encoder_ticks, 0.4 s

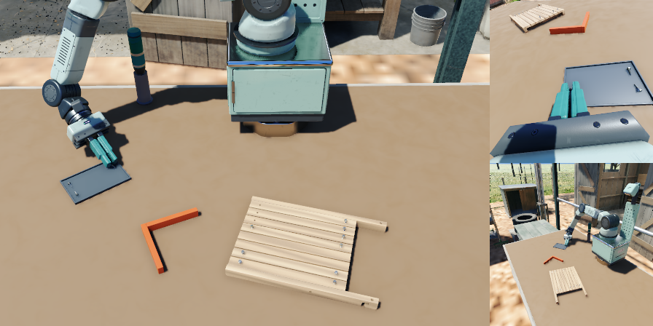R joints 94 81 16 76 31 69 29, 204 -429 21, 65 59 -49, 67 -74 0, 8. Camera 1209 -90 915, -74 0 -67, 1 100 0
3112,2967,2227,2918,2401,2837,2383,8

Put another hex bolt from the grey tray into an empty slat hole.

3114,2974,2229,2911,2401,2841,2380,0
